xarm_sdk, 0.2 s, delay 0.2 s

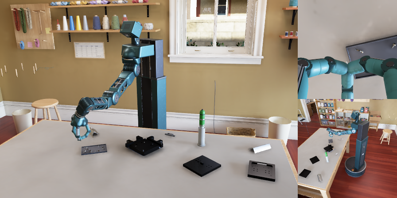R 639 153 822, 2 0 -100, -22 98 0, 0, tips 0 -8 136, 7 4 137, -7 4 137. Base. Camera 1413 1521 1548, -67 -68 -30, -70 71 -3
arm.set_servo_cartesian([638.7, 153.0, 821.6, -179.8, 1.3, -167.2])
arm.set_gripper_position(1)
arm.move_thumb(0.0, -8.4, 136.3)
arm.move_index(7.4, 4.2, 137.3)
arm.move_middle(-7.2, 4.2, 137.1)
base.move(0.0, 0.0, 0.0)

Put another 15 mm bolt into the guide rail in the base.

arm.set_servo_cartesian([669.7, 144.9, 910.9, -178.7, 9.4, -164.4])
arm.set_gripper_position(0)
arm.move_thumb(0.0, -7.4, 135.2)
arm.move_index(3.4, 2.3, 135.2)
arm.move_middle(-4.2, 2.2, 135.1)
